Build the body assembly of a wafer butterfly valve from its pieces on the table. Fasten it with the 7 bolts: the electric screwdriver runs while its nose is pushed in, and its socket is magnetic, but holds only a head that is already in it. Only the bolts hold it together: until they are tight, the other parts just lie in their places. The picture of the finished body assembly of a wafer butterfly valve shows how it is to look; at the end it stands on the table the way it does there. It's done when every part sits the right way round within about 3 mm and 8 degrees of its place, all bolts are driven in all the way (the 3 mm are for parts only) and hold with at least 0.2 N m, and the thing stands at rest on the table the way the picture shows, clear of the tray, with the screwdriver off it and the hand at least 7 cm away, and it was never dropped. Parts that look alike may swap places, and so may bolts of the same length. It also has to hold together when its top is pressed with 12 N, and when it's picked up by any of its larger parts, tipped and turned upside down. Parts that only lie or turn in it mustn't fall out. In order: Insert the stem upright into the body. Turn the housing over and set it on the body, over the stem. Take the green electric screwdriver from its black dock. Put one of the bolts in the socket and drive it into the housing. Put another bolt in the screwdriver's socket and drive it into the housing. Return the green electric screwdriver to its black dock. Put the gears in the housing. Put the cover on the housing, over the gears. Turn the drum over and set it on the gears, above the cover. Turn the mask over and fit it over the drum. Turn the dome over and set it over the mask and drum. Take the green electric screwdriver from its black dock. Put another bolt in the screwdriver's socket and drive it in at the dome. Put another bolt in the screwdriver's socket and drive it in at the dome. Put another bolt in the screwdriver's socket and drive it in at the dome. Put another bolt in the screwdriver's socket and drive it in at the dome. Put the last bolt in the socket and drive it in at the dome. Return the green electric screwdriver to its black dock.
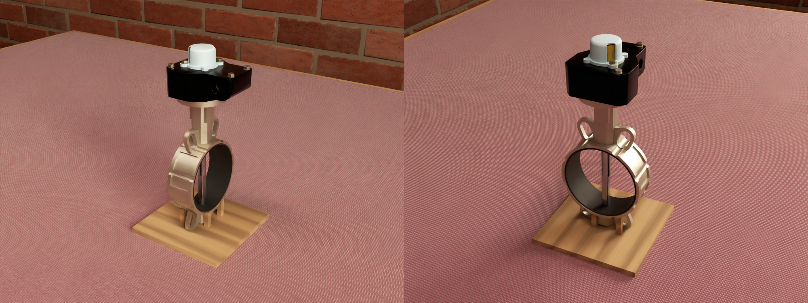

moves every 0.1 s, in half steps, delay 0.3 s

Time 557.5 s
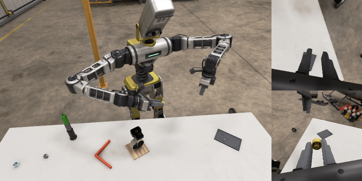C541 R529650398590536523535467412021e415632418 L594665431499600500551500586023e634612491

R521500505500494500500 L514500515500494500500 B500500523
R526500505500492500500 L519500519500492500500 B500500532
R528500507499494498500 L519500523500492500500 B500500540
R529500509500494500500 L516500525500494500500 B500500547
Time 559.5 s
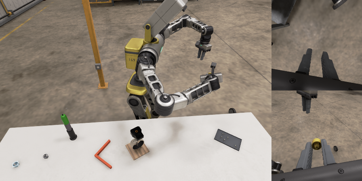C541 R613650462531536588592467481021e529634379 L620665535500600499456500590023e598614600

R494500482500504500500 L505500484500504500500 B500500554
R495500479500504500500 L509500481500506500500 B500500547
R495500476500506500500 L509500478500506500500 B500500539
R495500476500506500500 L511500477500506500500 B500500531
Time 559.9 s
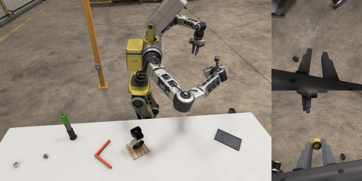C541 R619651482514536592594466498021e556633385 L613665554500600499440500580023e576614616

R495498474500508500500 L511500474500506500500 B500500523
R494500472500508500500 L513500473500508500500 B500500514
R493500470500506500500 L513500473502508499500 B500500506
R494500472501506502500 L512500476502506499500 B495500501
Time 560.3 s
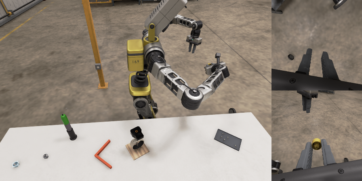C541 R621650487510536593594466503021e563633387 L610665559500600499436501577023e569613618

R496500478500506500500 L510500480500506500500 B486500500
R493498488 L503498488 B475500500
R494498495 B465500500
L499498498 B456500500
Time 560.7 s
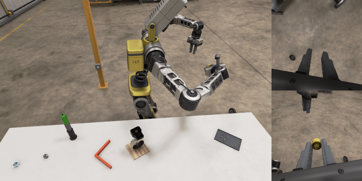C541 R618651482513536592594467499021e555632385 L610665555500600500440500580023e569613615

L499500498 B448500500
R499500498500502500500 B442500500
B438500501
B435500501
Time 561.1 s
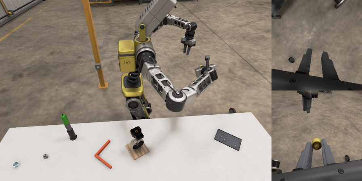C541 R602651481514536592594466499021e542632383 L595665553500600499440500580023e558613613

B434500500
B435500500
B437500500
B441500500
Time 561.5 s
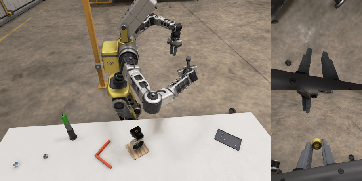C541 R574651479514536592594467499021e515632381 L567665551500600499440500580023e530613611

B447500500
B454500500
R503500500 B462500500
B472500500
